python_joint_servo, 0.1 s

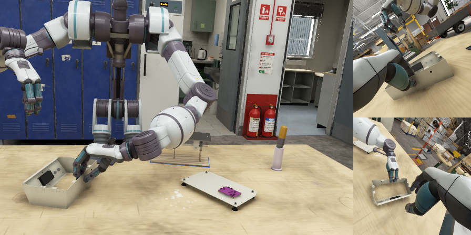R joints 38 60 -16 123 63 -74 9, 598 -303 273, 0 0 -100, 87 50 0, 47, tips 21 24 153, 30 91 155, 6 92 154. L joints 67 21 -68 66 124 -58 -88, 685 -118 56, -9 -51 -86, 16 84 -51, 0, tips 21 -46 154, 30 -65 155, 5 -68 156. Torso joints 519. Base. Camera 1734 -21 532, -95 19 -24, 18 98 6
right.servo_j([0.671, 1.039, -0.287, 2.153, 1.104, -1.298, 0.164])
right.gripper.move(0.047)
right.move_thumb(0.021, 0.024, 0.153)
right.move_index(0.030, 0.091, 0.155)
right.move_middle(0.006, 0.092, 0.154)
left.servo_j([1.171, 0.360, -1.182, 1.153, 2.158, -1.013, -1.535])
left.gripper.move(0.000)
left.move_thumb(0.021, -0.046, 0.154)
left.move_index(0.030, -0.065, 0.155)
left.move_middle(0.005, -0.068, 0.156)
torso.move(0.519)
base.move(0.000, 0.000, 0.000)

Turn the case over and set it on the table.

right.gripper.move(0.046)
right.move_index(0.030, 0.090, 0.155)
left.servo_j([1.168, 0.360, -1.178, 1.152, 2.161, -1.013, -1.540])
left.gripper.move(0.001)
left.move_thumb(0.021, -0.045, 0.153)
left.move_index(0.030, -0.066, 0.155)
left.move_middle(0.005, -0.068, 0.155)
